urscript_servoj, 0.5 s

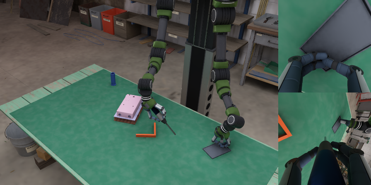R joints -26 29 61 7 -75 -90, 578 155 169, -15 74 -66, -44 54 71, 26, tips 0 -21 144, 12 23 146, -12 21 146. L joints 48 12 63 29 -94 63, 382 493 5, -10 6 -99, 37 -92 -10, 0, tips 0 3 127, 12 -3 130, -12 -3 129. Torso joints 736. Base. Camera 1633 961 1231, -61 -57 -55, -68 73 -1
servoj([-0.4609, 0.5038, 1.0588, 0.1241, -1.3123, -1.5676]) # right
rq_move(203) # right
set_thumb([0.000, -0.021, 0.144]) # right
set_index([0.012, 0.023, 0.146]) # right
set_middle([-0.012, 0.021, 0.146]) # right
servoj([0.8302, 0.2135, 1.0963, 0.5085, -1.6393, 1.0989]) # left
rq_move(255) # left
set_thumb([0.000, 0.003, 0.127]) # left
set_index([0.012, -0.003, 0.130]) # left
set_middle([-0.012, -0.003, 0.129]) # left
set_torso([0.736])
set_base([0.000, 0.000, 0.0000])

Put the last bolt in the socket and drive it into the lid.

servoj([-0.4608, 0.5032, 1.0618, 0.1235, -1.3151, -1.5675]) # right
rq_move(233) # right
set_thumb([0.000, -0.002, 0.137]) # right
set_index([0.012, 0.006, 0.141]) # right
set_middle([-0.012, 0.009, 0.142]) # right
servoj([0.8294, 0.2063, 1.1218, 0.5097, -1.6548, 1.1084]) # left
set_thumb([0.000, 0.000, 0.126]) # left
set_index([0.012, 0.001, 0.128]) # left
set_middle([-0.012, 0.000, 0.127]) # left
set_base([0.000, 0.000, 0.0001])
